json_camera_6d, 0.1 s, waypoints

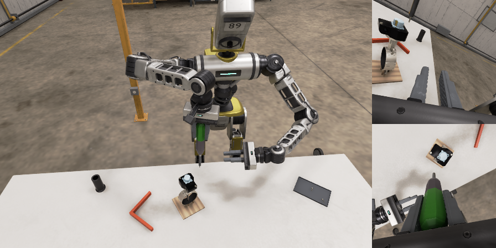R 52 38 773, 2 76 65, -97 -14 19, 31. L 177 143 962, -97 8 22, 6 -83 56, 20. Base. Camera 944, -3 -76 -65
{"right": {"position": [0.052, 0.038, 0.773], "rotation": [-0.236, 0.639, -0.733, -0.972, -0.137, 0.193], "gripper": 0.031}, "left": {"position": [0.177, 0.143, 0.962], "rotation": [-0.228, -0.554, -0.801, 0.060, -0.829, 0.556], "gripper": 0.020}, "base": [0.000, 0.000, 0.000]}

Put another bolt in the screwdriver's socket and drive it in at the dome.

{"right": {"position": [0.017, 0.082, 0.732], "rotation": [-0.490, 0.575, -0.655, -0.871, -0.302, 0.387], "gripper": 0.001}, "left": {"position": [0.227, 0.163, 0.966], "rotation": [-0.351, -0.094, -0.932, -0.160, -0.974, 0.159], "gripper": 0.020}, "base": [0.000, 0.000, 0.000]}
